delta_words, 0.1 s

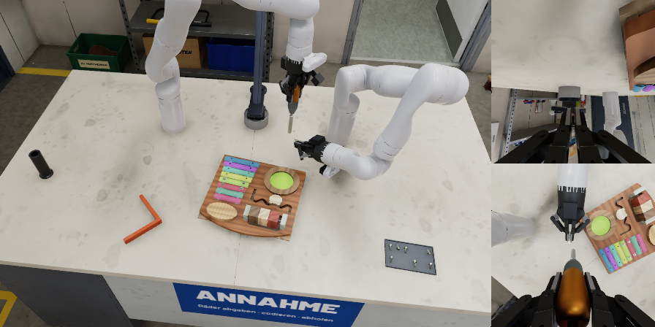R 158 802 1001, 1 100 0, -73 0 -68, 34. L 198 1016 978, -57 43 70, -77 1 -63, 4. Camera 1103, 0 75 66, 100 0 0

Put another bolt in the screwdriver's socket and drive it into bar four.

R right 12 up 2 away 11 tipaway 0 close 34 L left 8 up 1 away 11 tipleft 1 close 4
